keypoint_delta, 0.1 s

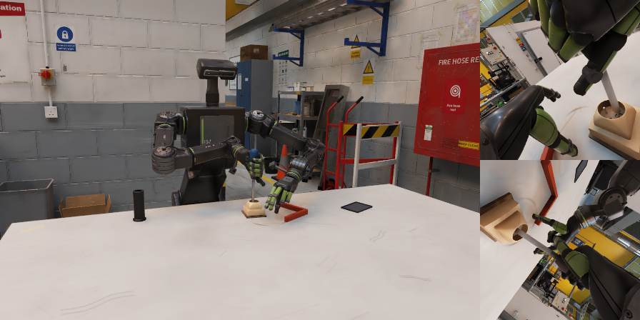R 48 301 1258, -12 24 -96, 98 15 -8, 0, tips 66 96 78, 21 41 84, 5 38 80, -11 35 76, -28 43 74. L 126 419 1232, -34 88 -32, 33 43 84, 96, tips 15 11 123, 23 -104 125, 6 -104 125, -10 -40 66, -21 -40 60. Base. Camera 468, 0 19 98, 100 -1 0

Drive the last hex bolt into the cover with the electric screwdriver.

R501499501499502500499502500t498500501i500499494m500500494r500501494l500501498 L500500500498498496501502504t500500500i501501501m500499499l500500500 B500500500
